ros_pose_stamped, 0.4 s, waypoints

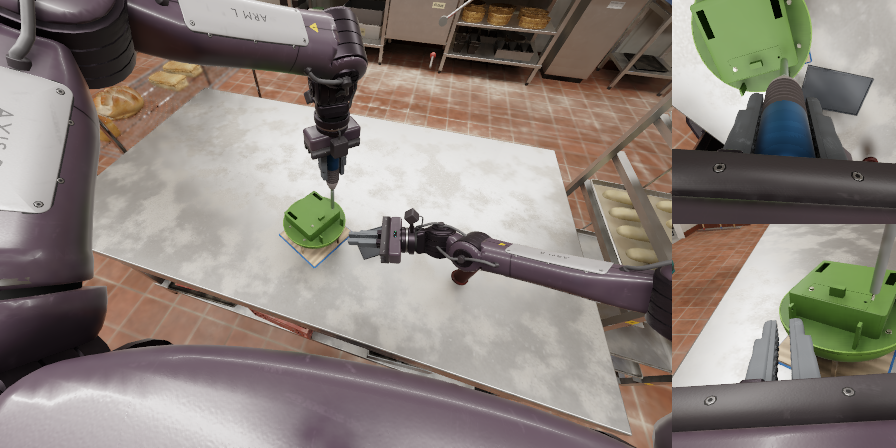R 469 27 144, 0 98 -22, 100 0 0, 9. L 566 98 275, 0 1 -100, 58 -82 0, 34. Base. Head 10 55. Camera 129 11 696, 56 10 -82, 17 -98 0
right_pose: {position: {x: 0.4688, y: 0.0270, z: 0.1442}, orientation: {x: -0.553, y: -0.551, z: -0.442, w: 0.442}}
right_gripper: {position: 0.0091}
left_pose: {position: {x: 0.5662, y: 0.0977, z: 0.2746}, orientation: {x: -0.953, y: -0.304, z: -0.001, w: 0.002}}
left_gripper: {position: 0.0338}
base: {forward: 0.0000, left: 0.0000, turn_left: 0.000}
head: {pan: 0.174, tilt: 0.959}

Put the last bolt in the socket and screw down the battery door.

right_pose: {position: {x: 0.4686, y: 0.0270, z: 0.1442}, orientation: {x: -0.552, y: -0.551, z: -0.443, w: 0.442}}
right_gripper: {position: 0.0096}
left_pose: {position: {x: 0.5625, y: 0.1050, z: 0.2714}, orientation: {x: -0.953, y: -0.304, z: -0.002, w: 0.002}}
left_gripper: {position: 0.0000}
head: {pan: 0.172, tilt: 0.959}
